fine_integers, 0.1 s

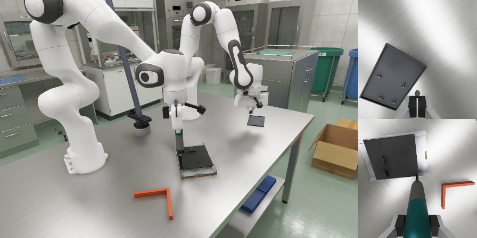R 437 -131 221, 0 1 -100, 70 -71 0, 31. L 436 494 79, 2 -9 -100, -60 -80 6, 2. Camera 964 -655 585, -64 65 -41, 73 69 -5
43677,-13118,22139,-29016,-11847,-107,3111,43628,49408,7885,29051,-9622,778,178

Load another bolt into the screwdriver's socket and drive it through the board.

43630,-13184,21839,-29006,-11861,58,22,42878,44393,7971,27813,-10438,1451,47
